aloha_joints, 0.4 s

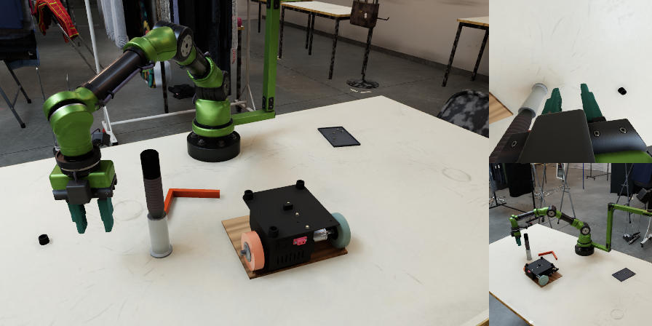R joints 41 51 -12 55 -17 91 -56, 381 -405 114, -3 2 -100, -37 -93 -1, 37. Camera 999 -427 557, -77 42 -49, 47 88 2
[0.713, 0.895, -0.215, 0.964, -0.302, 1.584, -0.985, 0.39]

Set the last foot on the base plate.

[0.853, 0.914, -0.235, 1.042, -0.217, 1.446, -0.954, 0.35]
